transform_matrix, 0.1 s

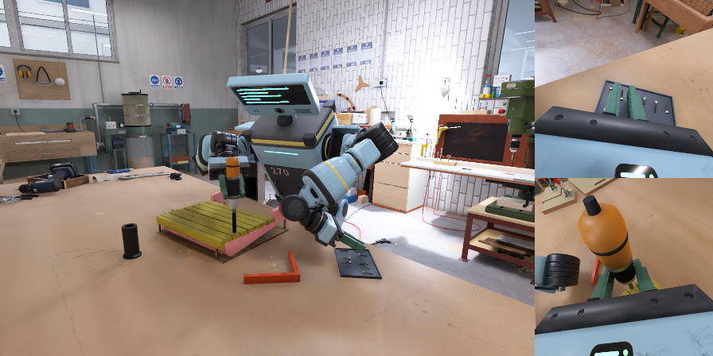R 671 180 938, 51 66 -56, 79 -61 1, 35. L 482 460 795, -48 72 -50, 84 55 0, 13. Base. Camera 1240 719 1153, -78 -59 -22, -60 80 0
right matrix: 0.335 0.794 0.507 0.671 0.445 -0.608 0.658 0.180 0.830 0.005 -0.557 0.938; gripper: 0.035
left matrix: -0.274 0.836 -0.476 0.482 0.419 0.549 0.723 0.460 0.866 -0.001 -0.501 0.795; gripper: 0.013
base: 0.000 0.000 0.000

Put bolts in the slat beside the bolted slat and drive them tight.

right matrix: 0.340 0.794 0.503 0.672 0.446 -0.608 0.657 0.181 0.828 0.001 -0.561 0.933; gripper: 0.000
left matrix: -0.274 0.836 -0.476 0.483 0.419 0.549 0.723 0.460 0.866 -0.001 -0.501 0.794
